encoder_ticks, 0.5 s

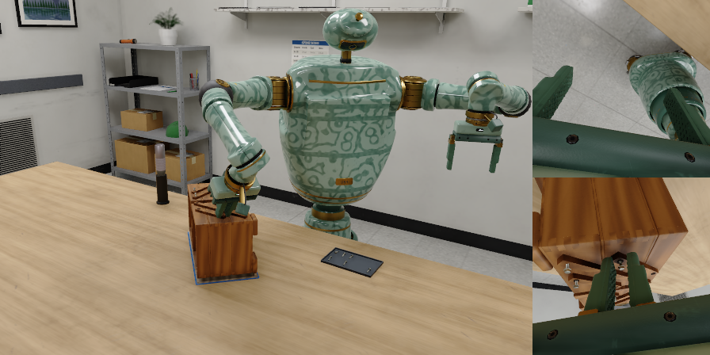R joints 108 42 -123 64 -124 133 -50, 484 -426 184, -53 -23 -82, 33 -94 6, 14. L joints 97 53 -76 112 140 -128 85, 454 249 273, -1 0 -100, -34 -94 0, 100. Torso joints 300. Base. Camera 1535 -492 626, -94 15 -32, 16 99 2
3281,2523,650,2780,635,3559,1481,14,3147,2653,1187,3319,3637,588,3015,100,300,0,0,2048

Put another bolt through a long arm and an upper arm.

3311,2547,732,2926,615,3543,1706,18,3148,2653,1186,3318,3636,588,3015,100,300,0,0,2048
